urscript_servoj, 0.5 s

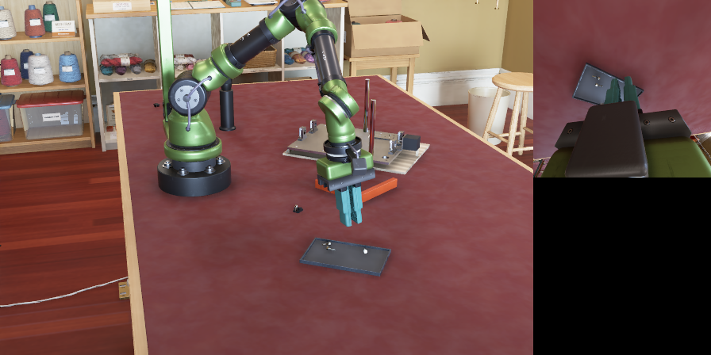R joints 16 50 -62 101 -101 -71 -1, 249 -380 56, 13 -4 -99, 98 17 12, 11. Camera -162 -1522 617, 20 91 -37, 98 -22 -1
servoj([0.2757, 0.8808, -1.0849, 1.7616, -1.7562, -1.2417, -0.0102])
rq_move(225)

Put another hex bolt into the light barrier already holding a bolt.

servoj([0.3496, 1.0251, -1.0575, 1.5131, -1.7939, -1.3790, 0.6309])
